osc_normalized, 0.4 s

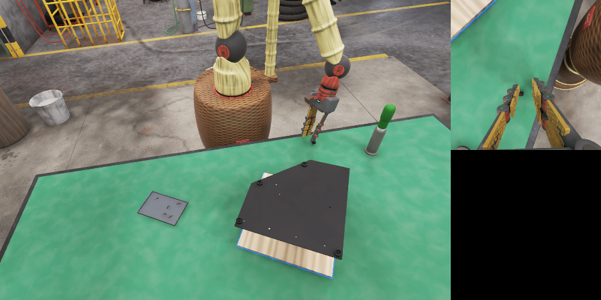R 327 251 48, 8 -22 -97, -95 -32 -1, 28. Base. Camera 1067 -198 776, -71 10 -70, 20 98 -6

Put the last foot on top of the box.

[-0.006, -0.022, -0.058, 0.291, 0.092, -0.026, 0.57, 0.000, 0.000, 0.000]
